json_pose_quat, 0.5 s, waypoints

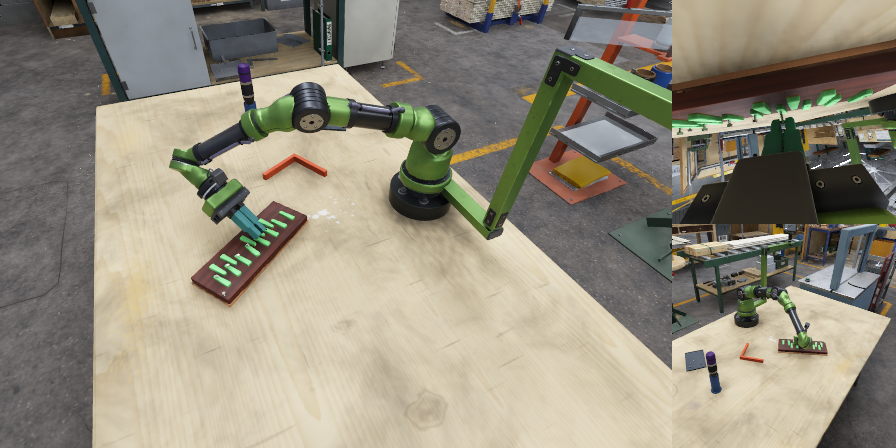R 446 -9 816, -47 68 -56, -82 -57 0, 6. Camera 520 583 1430, -29 -63 -72, -91 41 1
{"arm": {"position": [0.446, -0.009, 0.816], "rotation": [0.219, -0.783, 0.408, 0.415], "gripper": 0.006}}

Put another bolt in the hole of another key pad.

{"arm": {"position": [0.449, -0.014, 0.814], "rotation": [0.262, -0.732, 0.382, 0.500], "gripper": 0.000}}
